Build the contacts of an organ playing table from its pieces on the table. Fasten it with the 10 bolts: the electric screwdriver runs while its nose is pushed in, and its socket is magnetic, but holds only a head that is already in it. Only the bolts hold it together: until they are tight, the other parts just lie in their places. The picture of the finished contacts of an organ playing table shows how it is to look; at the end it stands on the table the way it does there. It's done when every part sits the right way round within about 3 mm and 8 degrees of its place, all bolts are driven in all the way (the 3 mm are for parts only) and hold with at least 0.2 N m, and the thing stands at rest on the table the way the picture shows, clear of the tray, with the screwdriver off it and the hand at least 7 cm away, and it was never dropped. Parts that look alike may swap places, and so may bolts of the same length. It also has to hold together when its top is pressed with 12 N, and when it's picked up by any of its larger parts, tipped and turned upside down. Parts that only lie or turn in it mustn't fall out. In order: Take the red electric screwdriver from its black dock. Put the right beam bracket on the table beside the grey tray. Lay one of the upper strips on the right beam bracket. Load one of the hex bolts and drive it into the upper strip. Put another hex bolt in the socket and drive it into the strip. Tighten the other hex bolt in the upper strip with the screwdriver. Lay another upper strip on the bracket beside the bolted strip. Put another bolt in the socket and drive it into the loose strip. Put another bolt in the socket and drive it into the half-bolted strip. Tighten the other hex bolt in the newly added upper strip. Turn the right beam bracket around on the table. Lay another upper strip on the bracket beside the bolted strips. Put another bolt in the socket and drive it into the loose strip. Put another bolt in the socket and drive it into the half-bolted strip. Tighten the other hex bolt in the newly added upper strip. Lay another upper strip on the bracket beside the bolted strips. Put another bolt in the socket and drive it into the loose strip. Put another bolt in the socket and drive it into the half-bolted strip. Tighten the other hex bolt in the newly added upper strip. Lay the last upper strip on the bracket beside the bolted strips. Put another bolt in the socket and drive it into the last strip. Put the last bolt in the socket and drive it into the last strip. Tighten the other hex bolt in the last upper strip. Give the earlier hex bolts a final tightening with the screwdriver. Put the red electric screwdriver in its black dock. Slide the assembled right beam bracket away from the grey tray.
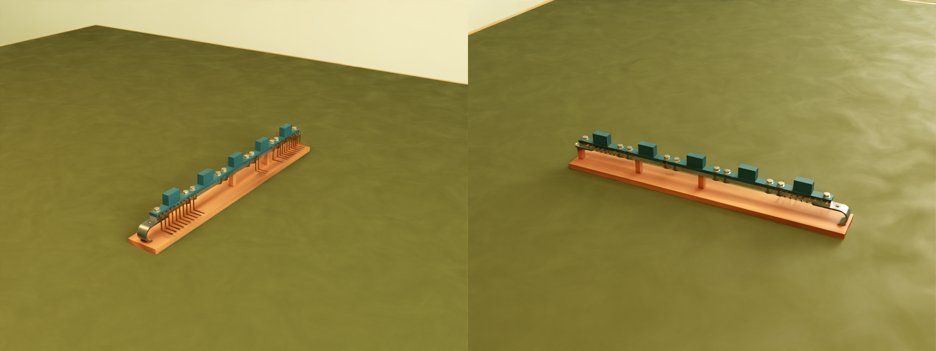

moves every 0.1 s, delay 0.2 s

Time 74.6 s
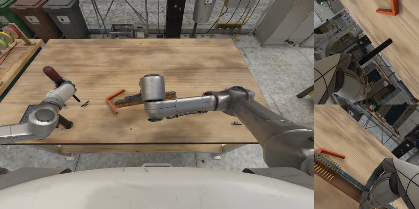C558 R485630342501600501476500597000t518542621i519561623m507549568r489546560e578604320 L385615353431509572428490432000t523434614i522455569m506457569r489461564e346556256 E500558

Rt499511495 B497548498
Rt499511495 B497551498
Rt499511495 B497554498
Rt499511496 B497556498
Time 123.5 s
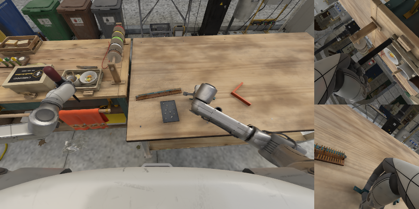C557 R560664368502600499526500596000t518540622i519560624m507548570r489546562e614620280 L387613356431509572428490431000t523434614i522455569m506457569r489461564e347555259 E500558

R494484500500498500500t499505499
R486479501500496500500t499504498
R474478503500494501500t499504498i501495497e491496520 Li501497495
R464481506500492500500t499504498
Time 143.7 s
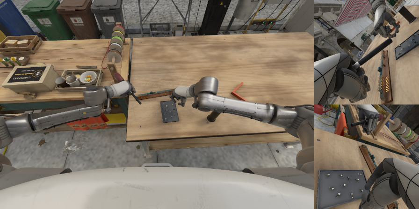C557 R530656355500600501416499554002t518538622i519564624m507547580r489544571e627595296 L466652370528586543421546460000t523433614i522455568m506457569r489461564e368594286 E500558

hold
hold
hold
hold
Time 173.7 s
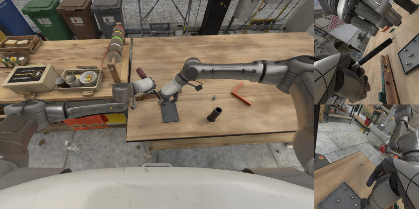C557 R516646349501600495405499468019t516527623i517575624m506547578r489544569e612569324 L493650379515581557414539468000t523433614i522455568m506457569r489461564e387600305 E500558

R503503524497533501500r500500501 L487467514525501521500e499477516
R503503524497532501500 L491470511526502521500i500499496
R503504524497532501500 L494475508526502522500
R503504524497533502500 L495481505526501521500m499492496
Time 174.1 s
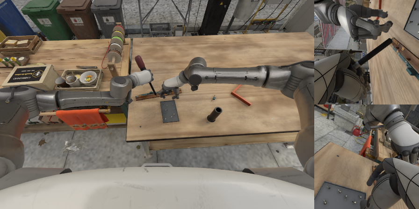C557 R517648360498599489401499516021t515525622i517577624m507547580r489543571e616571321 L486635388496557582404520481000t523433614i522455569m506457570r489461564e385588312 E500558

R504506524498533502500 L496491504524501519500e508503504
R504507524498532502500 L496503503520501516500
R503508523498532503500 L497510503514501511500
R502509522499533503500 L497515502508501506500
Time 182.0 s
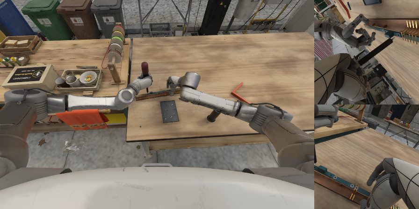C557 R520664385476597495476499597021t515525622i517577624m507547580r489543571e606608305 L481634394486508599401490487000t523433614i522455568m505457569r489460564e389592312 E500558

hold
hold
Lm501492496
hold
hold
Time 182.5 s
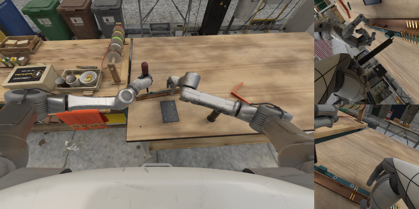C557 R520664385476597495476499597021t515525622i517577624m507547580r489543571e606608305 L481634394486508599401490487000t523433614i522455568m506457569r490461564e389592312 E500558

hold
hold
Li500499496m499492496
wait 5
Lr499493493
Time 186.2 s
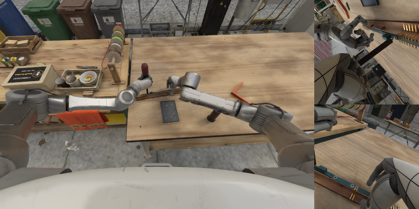C557 R520664385476597495476499597021t515525622i517577624m507547580r489543571e606608305 L481636394485508599402490486000t523433614i522455568m506457569r489460564e389593312 E500558

hold
hold
hold
hold
hold
Li500499496
Lr499493493
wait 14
Li500499497
hold
hold
hold
hold
hold
hold
hold
hold
hold
hold
Li499499497
hold
hold
hold
hold
hold
hold
hold
hold
hold
hold
Li500499497
hold
hold
hold
hold
hold
hold
hold
hold
Lr499492494
hold
hold
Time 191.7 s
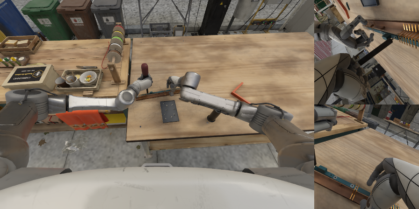C557 R520664385476597495476499597021t515525622i517577624m507547580r489543571e606608305 L481636394485508599402490486000t523433614i522455568m506457569r489461564e389593312 E500558

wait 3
Lr500493493
L499499500
hold
Li500498496
L500499499
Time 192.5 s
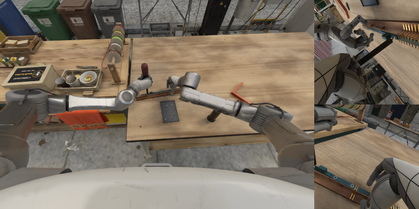C557 R520664385476597495476499597021t515525622i517577624m507547580r489543571e606608305 L481636394485508599402490486000t523433614i522455568m506457569r490460564e389593312 E500558

Lm501492495
L500500499r499493492
Lm500492495
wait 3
Lm500492496
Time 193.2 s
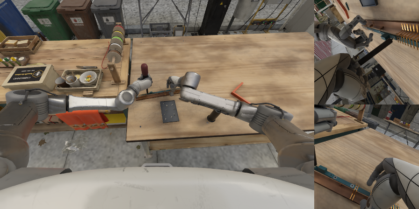C557 R520664385476597495476499597021t515525622i517577624m507547580r489543571e606608305 L481637394485508599402490486000t523433614i522455568m506457569r489461564e389593312 E500558

Li500499497
hold
hold
Lr499493493
hold
hold
hold
Lm499492496
hold
hold
hold
hold
Li499499497
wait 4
Lm500492496
hold
Lr499492494
hold
hold
hold
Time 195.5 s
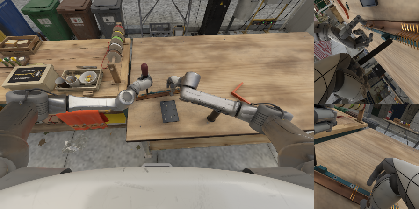C557 R520664385476597495476499597021t515525622i517577624m507547580r489543571e606608305 L481637394485508599402490486000t523433614i522455568m506457569r489460564e389593312 E500558

Li500499496
hold
Lm501492496r500493493
hold
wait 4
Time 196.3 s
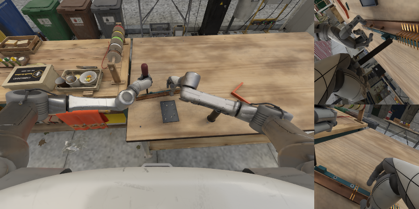C557 R520664385476597495476499597021t515525622i517577624m507547580r489543571e606608305 L481637394485508599402490486000t523433614i522455568m506457569r490460564e389593312 E500558

Lm499492496r499493492
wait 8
L500500499r499493493
Li500499497
L501500499
hold
hold
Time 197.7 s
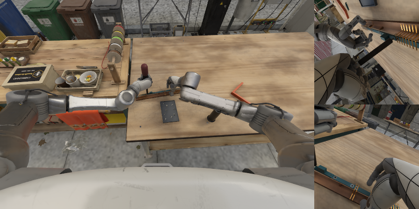C557 R520664385476597495476499597021t515525622i517577624m507547580r489543571e606608305 L481637394485508599402490486000t523433614i522455568m506457569r489460564e389593312 E500558

L501498498
hold
L500498499
L500498499
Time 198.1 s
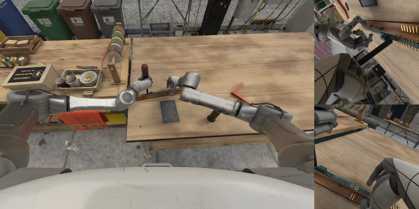C557 R520664385476597495476499597021t515525622i517577624m507547580r489543571e606608305 L481637394485508599402490486000t523433614i522455568m506457569r489460564e390593312 E500558

hold
hold
L500499499
hold
L501500499
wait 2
L499499499
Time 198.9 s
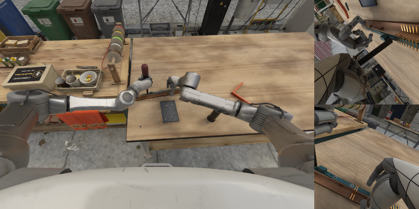C557 R520664385476597495476499597021t515525622i517577624m507547580r489543571e606608305 L481638394485508599402490486000t523433614i522455568m506457569r489460564e390594312 E500558

hold
L500498498
hold
L500499500
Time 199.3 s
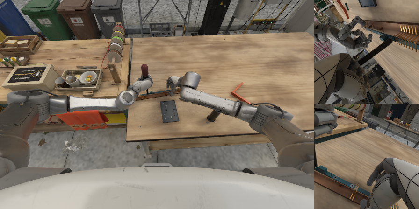C557 R520664385476597495476499597021t515525622i517577624m507547580r489543571e606608305 L481638394485509599402490486000t523433614i522455568m506457569r489460564e390594312 E500558

L500499500m501492496
L500499498
Lr500492493
L501499499m500492496
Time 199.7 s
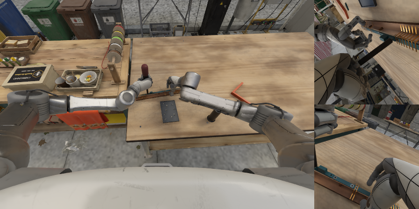C557 R520664385476597495476499597021t515525622i517577624m507547580r489543571e606608305 L481638394485509599402490486000t523433614i522455568m506457569r489461564e390594312 E500558

hold
L500499500
L499499499
L500499498m499492496
hold
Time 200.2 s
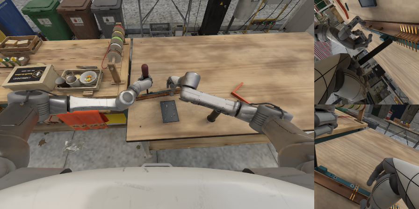C557 R520664385476597495476499597021t515525622i517577624m507547580r489543571e606608305 L481638394485509599401490486000t523433614i522455568m506457569r490460564e390594312 E500558

hold
hold
Lr499493493
hold
hold
hold
L500499499
hold
hold
hold
hold
hold
Li499499496
hold
Lm500492496
hold
hold
hold
hold
hold
hold
Lr499493493
hold
Li500499496
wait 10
Li500499497
hold
hold
Lm501492496
hold
hold
Lm500492496
hold
hold
hold
L500500499m499492496
hold
hold
L500501499
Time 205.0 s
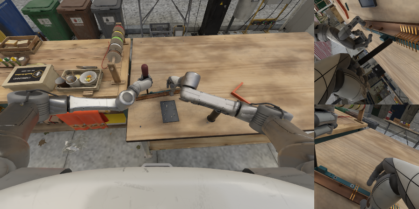C557 R520663385476597495476499597021t515525622i517577624m507547580r489543571e606608305 L481638394485509598401490486000t523433614i522455568m506457569r489460564e390594312 E500558

hold
L500501499
hold
L500501498
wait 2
L500501499
Lr500492494
hold
L500502498
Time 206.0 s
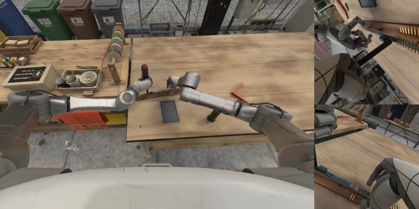C557 R520664385476597495476499597021t515525622i517577624m507547580r489543571e606608305 L481639394485510598401490486000t523433614i522455568m506457569r489460564e390594312 E500558

hold
Lm501492496
hold
L501502498r499493493
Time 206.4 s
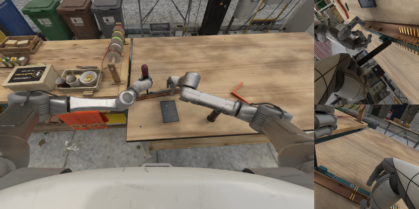C557 R520664385476597495476499597021t515525622i517577624m507547580r489543571e606608305 L481639394485510598401490486000t523433614i522455569m506457569r490460564e390594312 E500558

hold
hold
Li500499496m500492496
hold
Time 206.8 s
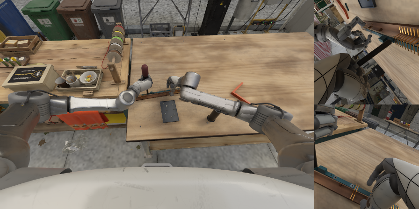C557 R520664385476597495476499597021t515525622i517577624m507547580r489543571e606608305 L481639394485510598401490486000t523433614i522455569m506457569r489460564e390594312 E500558

hold
hold
Lm499492496
L500500498
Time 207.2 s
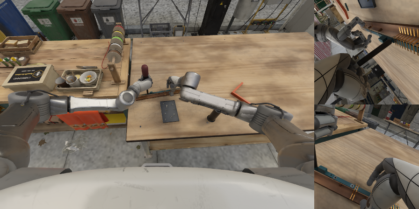C557 R520664385476597495476499597021t515525622i517577624m507547580r489543571e606608305 L481639394485510598401490486000t523433614i522455568m506457569r489460564e390594312 E500558

L500499499
L500498499
hold
Li499499496
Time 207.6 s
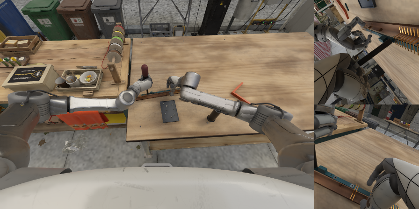C557 R520664385476597495476499597021t515525622i517577624m507547580r489543571e606608305 L481639394485510598401490486000t523433614i522455568m506457569r489460564e390594312 E500558

Lr500493492
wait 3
Lm501492495
hold
hold
Lm500492496
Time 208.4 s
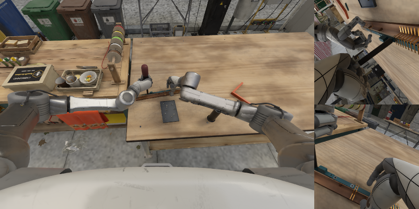C557 R520663385476597495476499597021t515525622i517577624m507547580r489543571e606608305 L481639394485509598401490486000t523433614i522455568m506457569r490460564e390594312 E500558

Lr499493493
Li500499497
hold
hold
hold
hold
Lm499492496
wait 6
Lr499492494
Lm500492496
hold
hold
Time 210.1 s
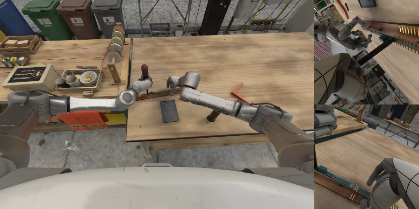C557 R520664385476597495476499597021t515525622i517577624m507547580r489543571e606608305 L481639394485509598401490486000t523433614i522455568m505457569r489460564e390594312 E500558

hold
hold
Lm501492496
hold
Lr500493493
hold
hold
hold
hold
Li500499496m499492496
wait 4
Lr499493492
hold
hold
hold
L499499498501500499500
L497500498501500496500
L494500497502500493500r499493493e497504495
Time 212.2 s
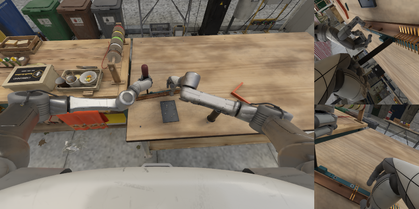C557 R520664385476597495476499597021t515525622i517577624m507547580r489543571e606608305 L481639394485509598401490486000t523433614i522455568m506457569r489460564e390594312 E500558

L491501496503500490500
L489501496503500488500
L488502497503500487500m501492496
L488503497503500487500i500499497
